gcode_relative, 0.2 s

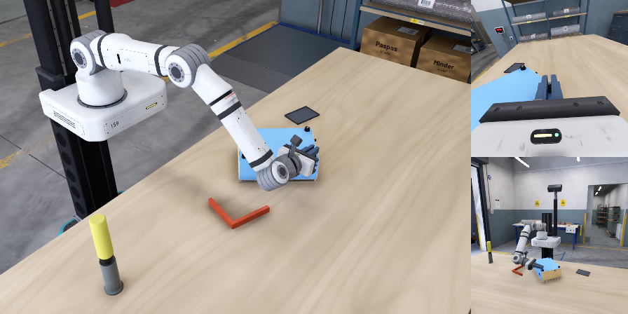R 723 278 124, -5 98 -17, 100 4 -3, 6. Base. Camera 1318 -759 978, -53 60 -60, 75 66 0

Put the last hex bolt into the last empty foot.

G91 G1 X-1.2 Y0.1 Z-1.4 A0.0 B0.0 C0.0 S0.1
